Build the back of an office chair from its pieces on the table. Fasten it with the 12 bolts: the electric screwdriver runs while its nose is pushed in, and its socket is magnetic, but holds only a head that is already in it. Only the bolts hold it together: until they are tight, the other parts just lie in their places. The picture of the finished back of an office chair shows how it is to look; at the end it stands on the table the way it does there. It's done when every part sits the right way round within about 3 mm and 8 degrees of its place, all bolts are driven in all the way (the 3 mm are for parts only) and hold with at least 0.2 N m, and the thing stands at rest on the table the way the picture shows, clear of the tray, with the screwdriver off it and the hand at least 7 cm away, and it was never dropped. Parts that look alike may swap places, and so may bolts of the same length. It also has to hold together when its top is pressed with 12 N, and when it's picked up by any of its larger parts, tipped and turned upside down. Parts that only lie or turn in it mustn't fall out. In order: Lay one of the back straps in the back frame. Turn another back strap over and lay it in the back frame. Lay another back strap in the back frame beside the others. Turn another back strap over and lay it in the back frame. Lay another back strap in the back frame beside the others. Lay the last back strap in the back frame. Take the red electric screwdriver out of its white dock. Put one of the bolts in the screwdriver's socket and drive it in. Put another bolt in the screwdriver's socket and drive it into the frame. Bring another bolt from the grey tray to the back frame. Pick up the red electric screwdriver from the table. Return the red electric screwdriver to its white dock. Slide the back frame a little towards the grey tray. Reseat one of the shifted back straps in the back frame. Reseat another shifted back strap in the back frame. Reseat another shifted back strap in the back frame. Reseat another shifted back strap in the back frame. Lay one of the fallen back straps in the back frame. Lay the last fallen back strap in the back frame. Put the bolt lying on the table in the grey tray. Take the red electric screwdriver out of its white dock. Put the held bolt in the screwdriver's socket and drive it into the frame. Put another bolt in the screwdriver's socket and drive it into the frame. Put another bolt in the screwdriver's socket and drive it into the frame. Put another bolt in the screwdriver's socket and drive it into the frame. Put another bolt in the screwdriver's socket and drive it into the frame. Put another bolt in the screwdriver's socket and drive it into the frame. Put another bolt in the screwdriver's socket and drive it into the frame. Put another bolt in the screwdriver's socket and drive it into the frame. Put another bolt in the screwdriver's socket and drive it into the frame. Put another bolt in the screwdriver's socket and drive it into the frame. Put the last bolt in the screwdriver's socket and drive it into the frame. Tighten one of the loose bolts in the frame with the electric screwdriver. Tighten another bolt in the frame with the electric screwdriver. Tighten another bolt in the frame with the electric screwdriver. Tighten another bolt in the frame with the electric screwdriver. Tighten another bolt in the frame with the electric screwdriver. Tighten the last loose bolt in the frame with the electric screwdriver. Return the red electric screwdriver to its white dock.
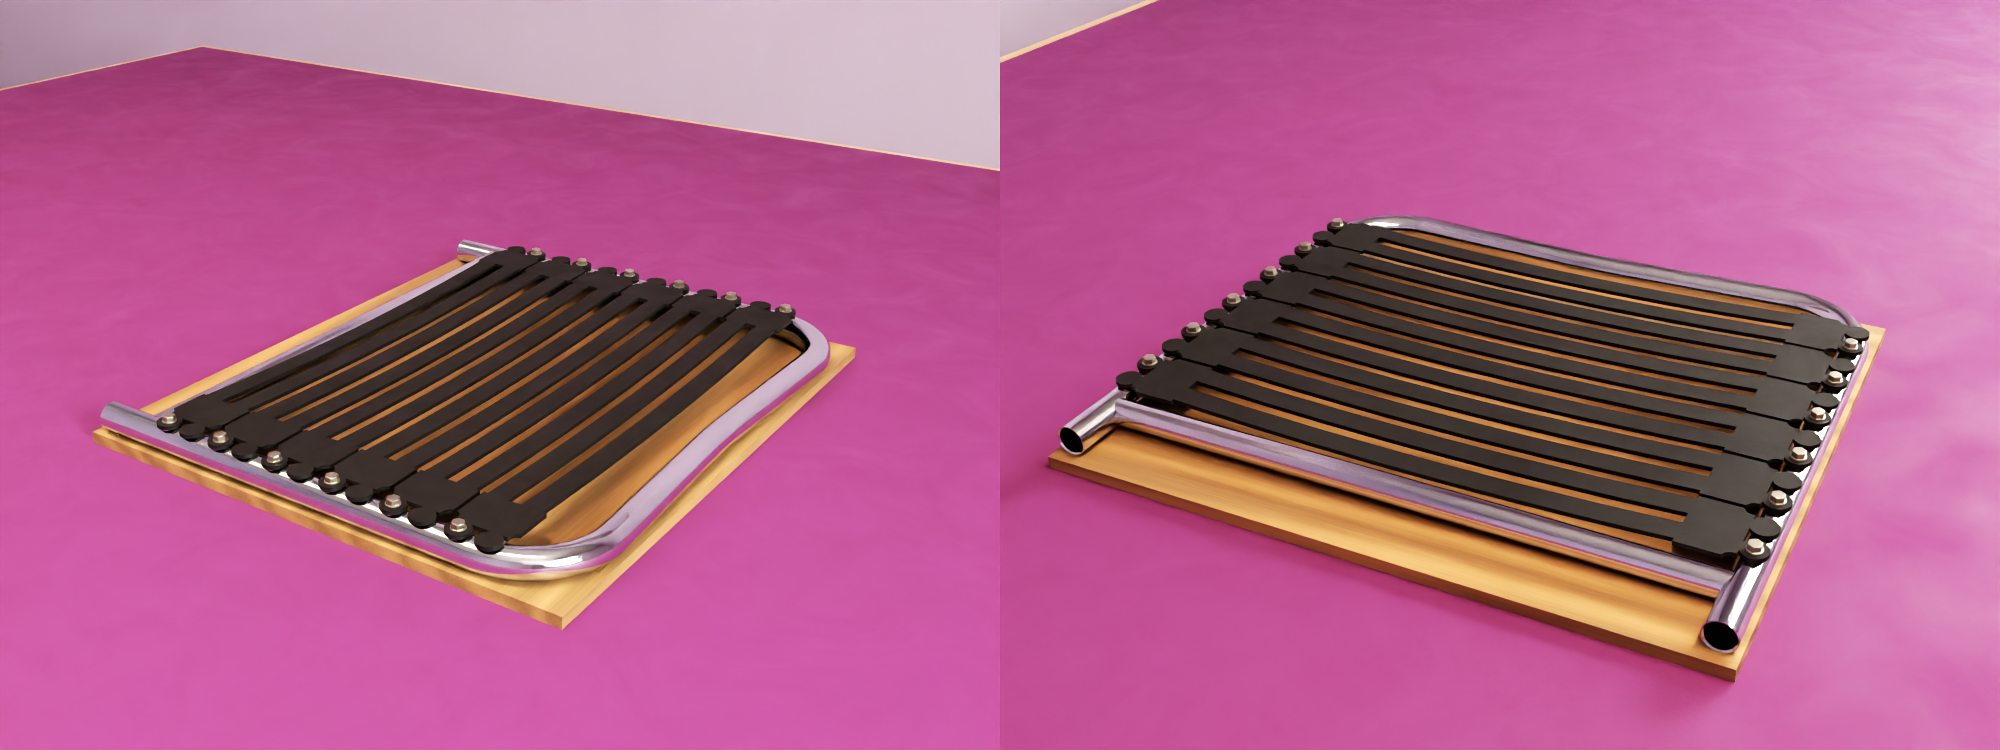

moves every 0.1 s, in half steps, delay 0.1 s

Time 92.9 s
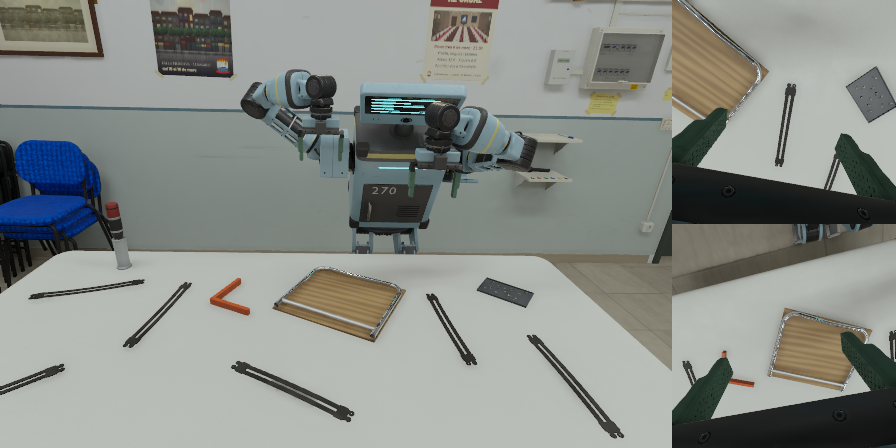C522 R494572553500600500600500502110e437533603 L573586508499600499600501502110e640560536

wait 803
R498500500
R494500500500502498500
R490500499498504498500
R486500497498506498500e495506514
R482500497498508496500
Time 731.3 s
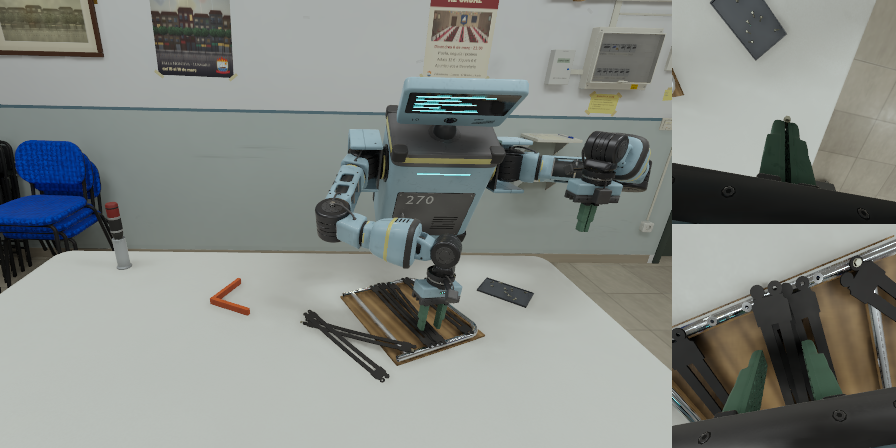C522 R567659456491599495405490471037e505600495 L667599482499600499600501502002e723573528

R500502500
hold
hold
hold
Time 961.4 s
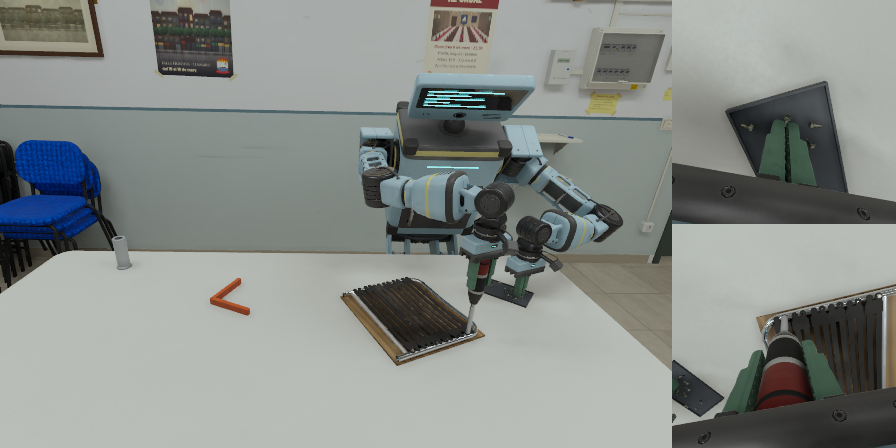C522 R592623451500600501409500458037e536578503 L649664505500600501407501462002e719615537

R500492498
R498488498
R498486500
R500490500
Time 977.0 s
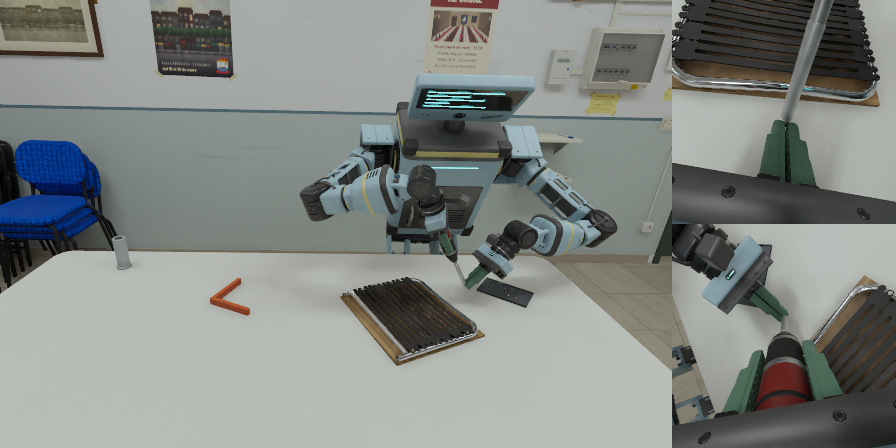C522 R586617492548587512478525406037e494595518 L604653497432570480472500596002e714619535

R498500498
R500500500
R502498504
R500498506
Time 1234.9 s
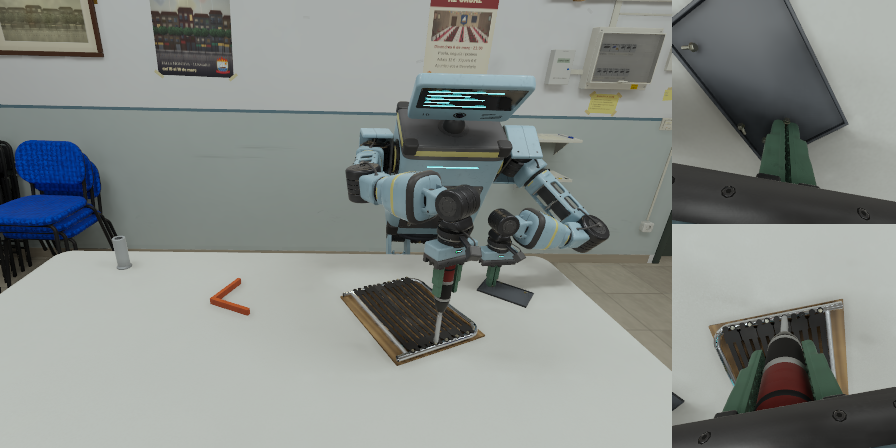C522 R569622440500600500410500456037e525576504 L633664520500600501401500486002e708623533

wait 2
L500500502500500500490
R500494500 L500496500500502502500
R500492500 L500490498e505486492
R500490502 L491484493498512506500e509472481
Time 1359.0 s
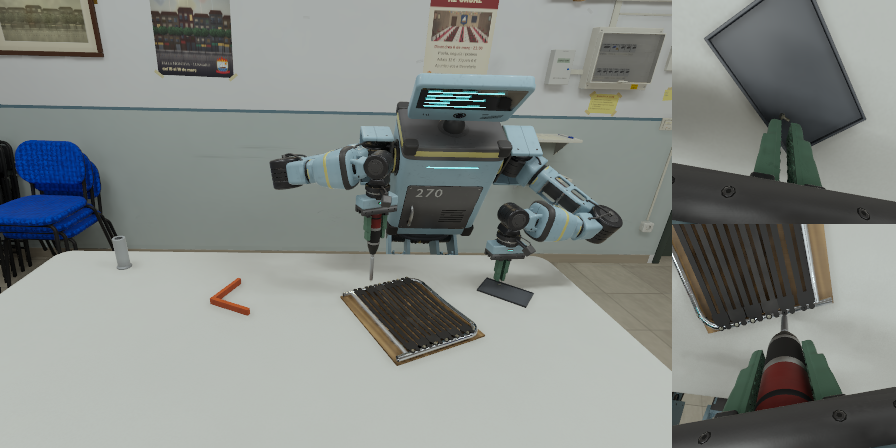C522 R534619507500600501408500460037e468580542 L640660522499600501402499479008e715615534

L496504496500434500500
L496504498500432500500e494506500
L496504498500432500500e498494494
L496506498500436500500
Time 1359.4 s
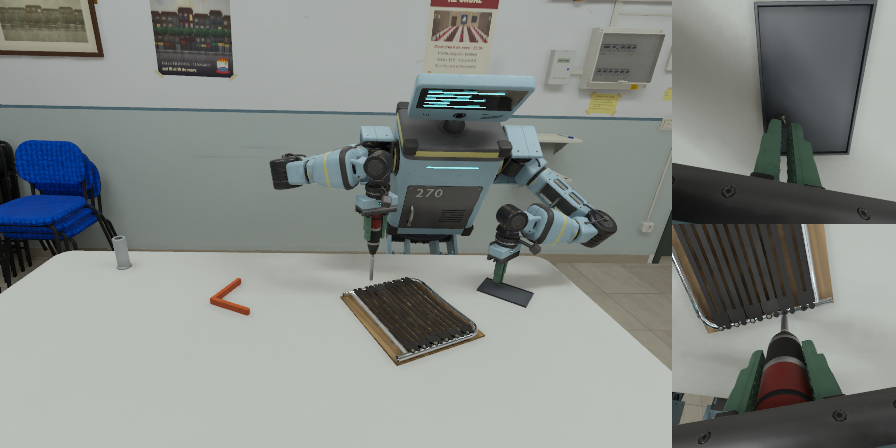C522 R534619507500600501408500460037e468581542 L638661521498600501425500434008e714619535

L496506498500442500500
L498508498500456500500
L498510498500470500500
L498510500500484500500
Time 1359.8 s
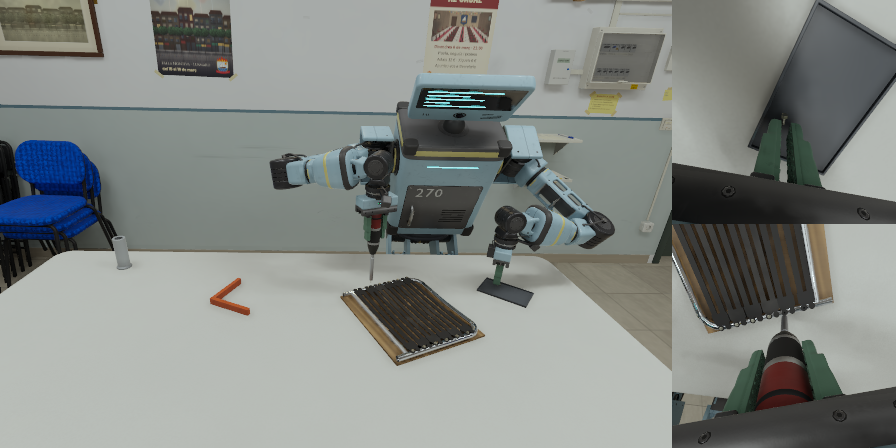C522 R534619507500600501408500460037e468580542 L637662521498600500460500409008e713621536

L500508502
hold
hold
L500500500
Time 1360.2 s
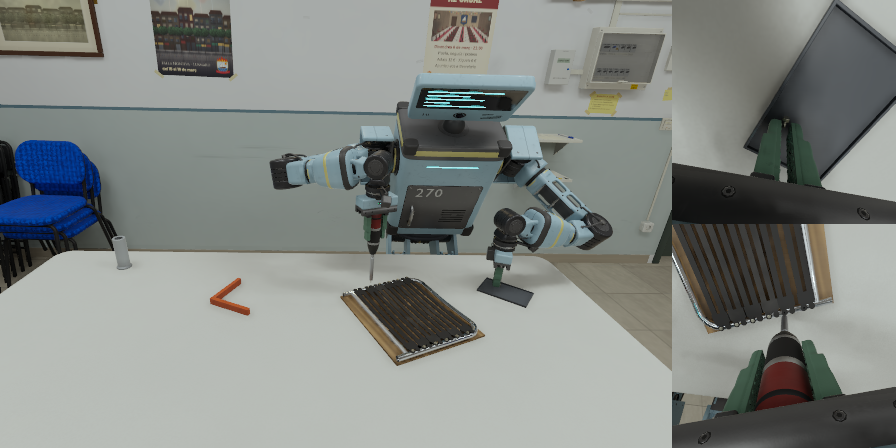C522 R534619507500600501408500460037e468580542 L637664521498600500466500406008e712623537

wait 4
L500500500500500500497
hold
L500502500500500500497
hold
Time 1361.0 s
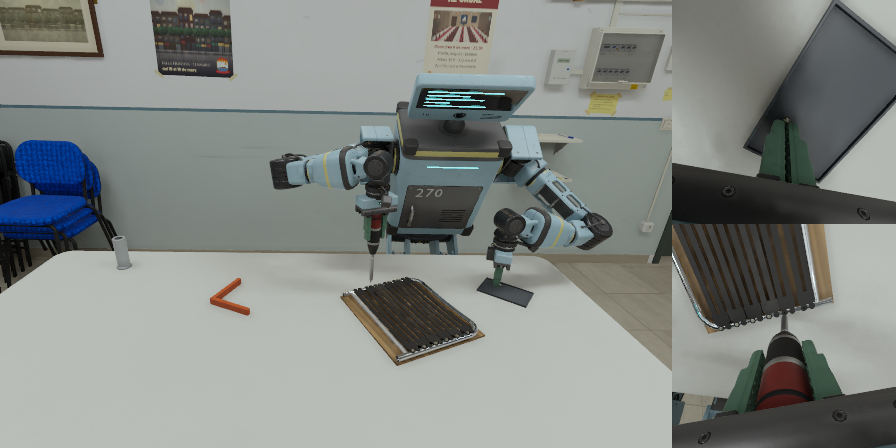C522 R534619507500600501408500460037e468580542 L637664521498600500466500406002e712623537

hold
L500502500500500500505
hold
hold
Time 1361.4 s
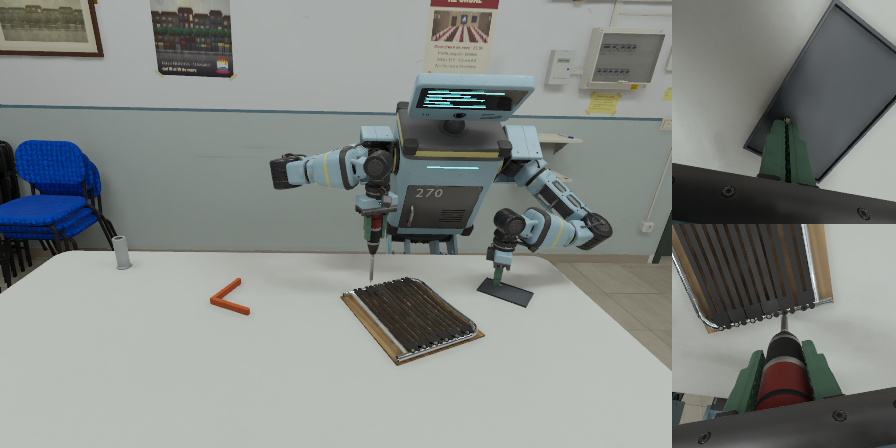C522 R534619507500600501408500460037e468580542 L637664521498600500466500406002e712623536

hold
hold
hold
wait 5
Le491524517
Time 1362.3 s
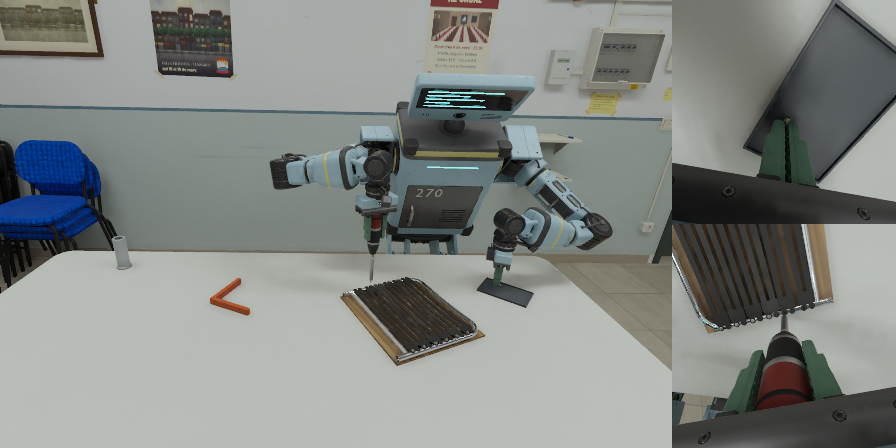C522 R534619507500600501408500460037e468580542 L637664521498600500466500406002e712623536

hold
hold
hold
hold
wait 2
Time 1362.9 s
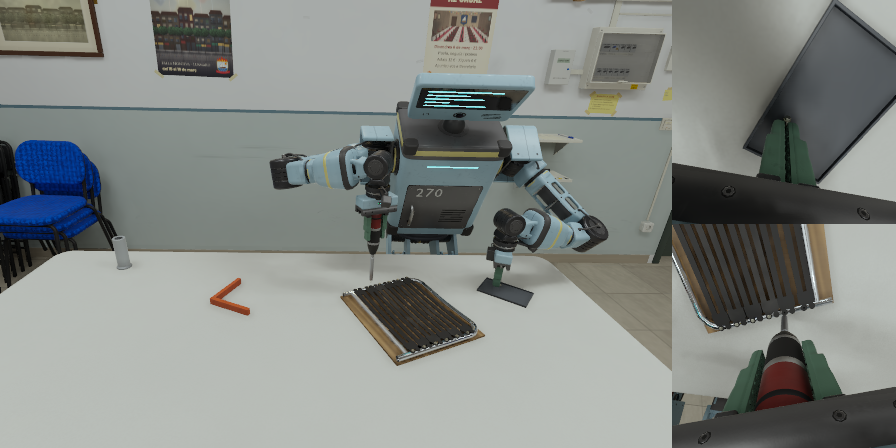C522 R534619507500600501408500460037e468580542 L637664521498600500466500406002e711626539

hold
hold
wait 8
R500500498
R502506494
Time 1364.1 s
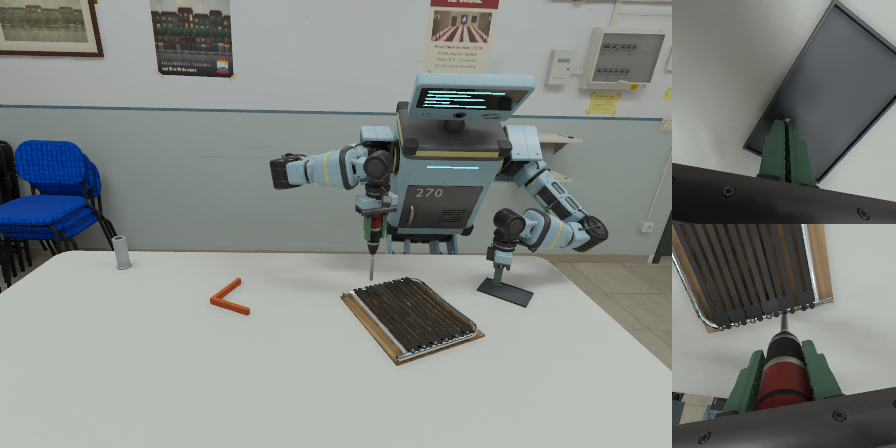C522 R534619507500600501408500460037e468580542 L637664521498600500466500406002e711626539

R502512494
R502510494
R500506494
R500504498
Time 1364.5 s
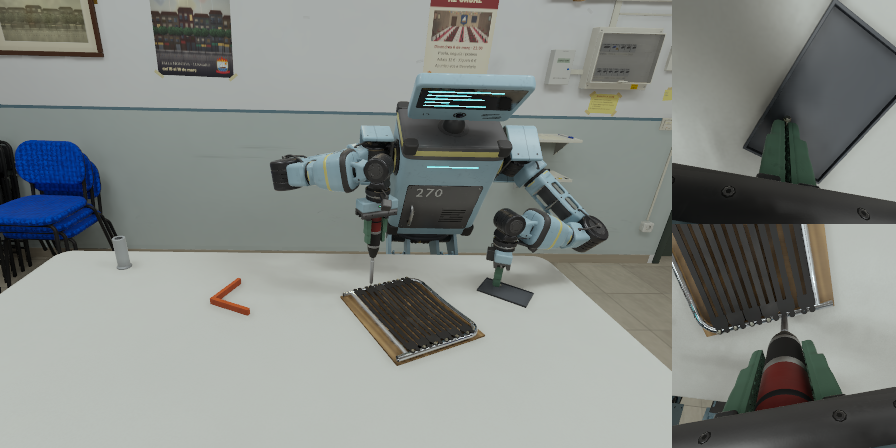C522 R535621506500600501408500460037e468581542 L637664521498600500466500406002e711626539

R500502500
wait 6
R500500500
R500498500
hold
R500498502
R500498504
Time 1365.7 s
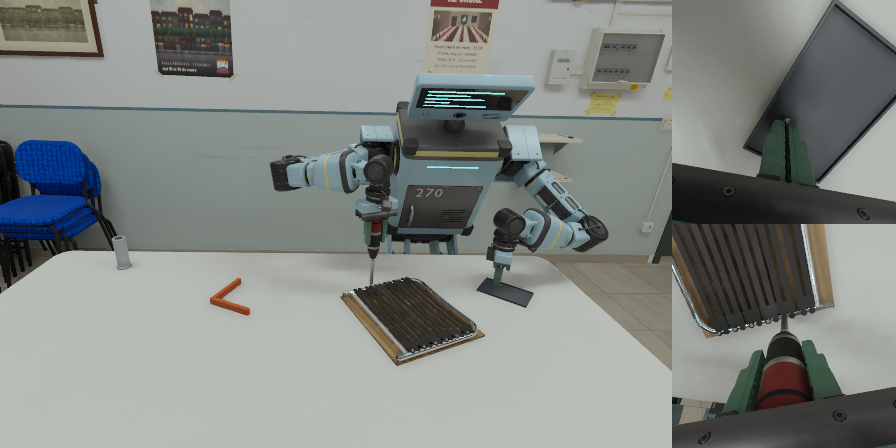C522 R535621505500600501408500460037e468582542 L637664521498600500466500406002e711626539

R500498504
R500498500
R498498498
R498500496
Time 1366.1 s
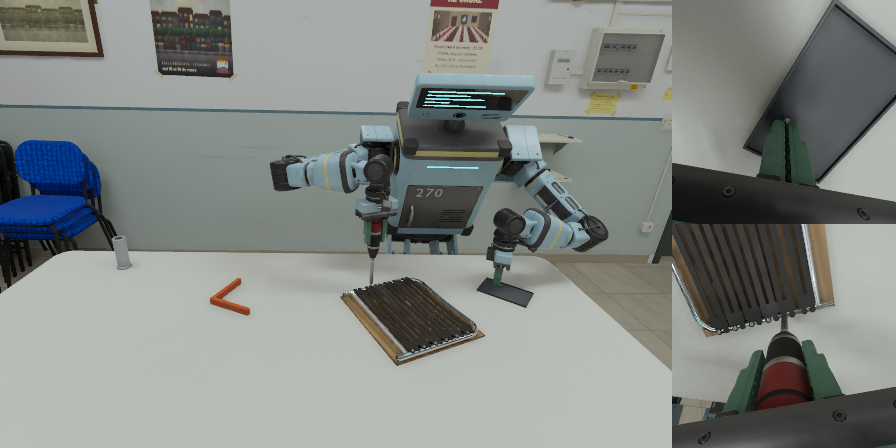C522 R535621506500600501408500460037e468582542 L637664521498600500466500406002e711626539

R500500498
hold
hold
R500498500
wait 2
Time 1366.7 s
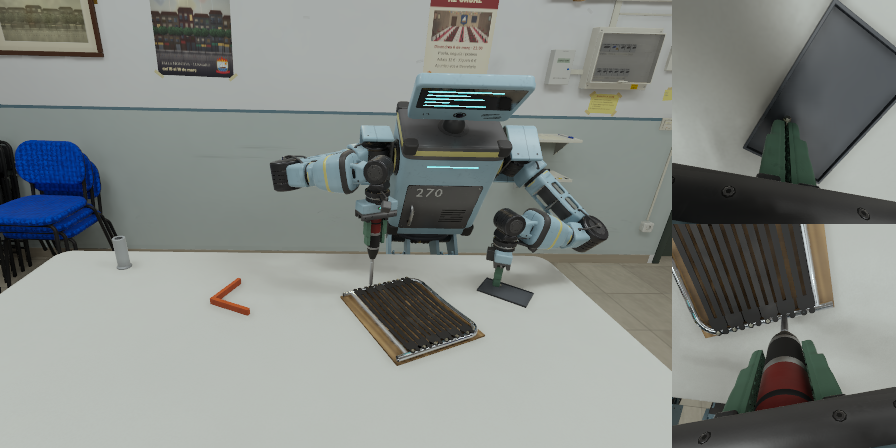C522 R534622506500600501408500460037e468582542 L637664521498600500466500406002e711626539

hold
R498500498
hold
R498502498
hold
R498500500
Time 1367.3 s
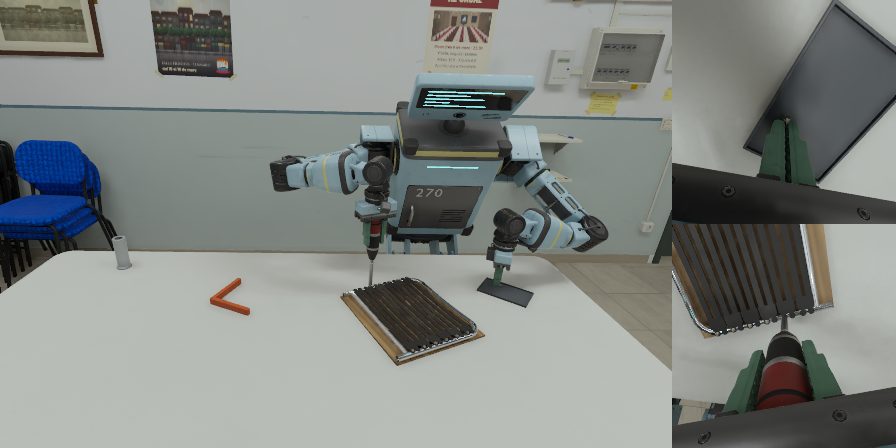C522 R534622505500600501408500460037e468582542 L637664521498600500466500406002e711626539

hold
hold
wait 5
R500500500
R502500500
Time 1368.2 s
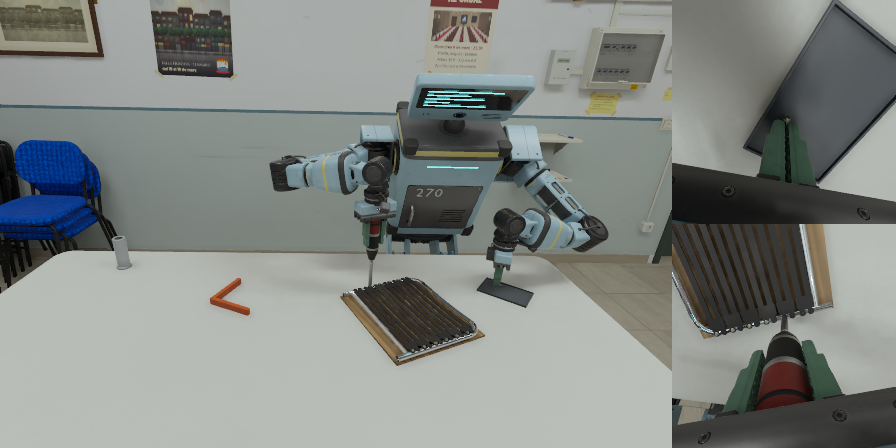C522 R534623505500600501408501460037e468582543 L637664521498600500466500406002e711626539

hold
R504500500
R504500500
R504500500
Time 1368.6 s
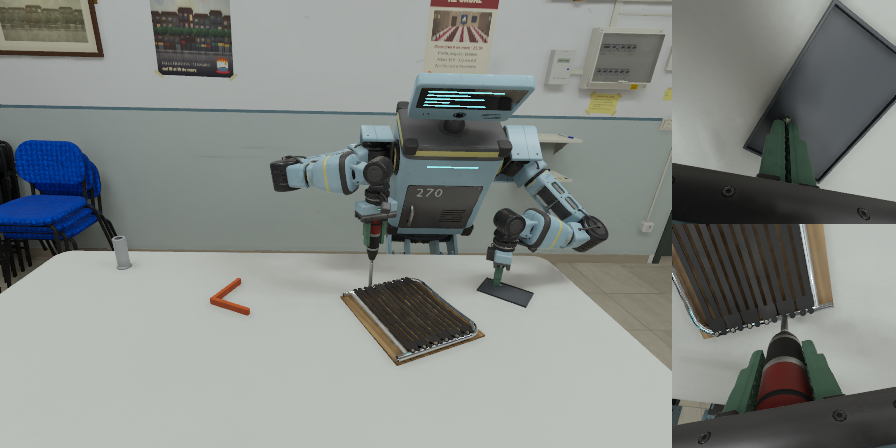C522 R534623505500600501408500460037e468582542 L637664521498600500466500406002e711626539

R504500500
R502500500
R500498500
R500500500
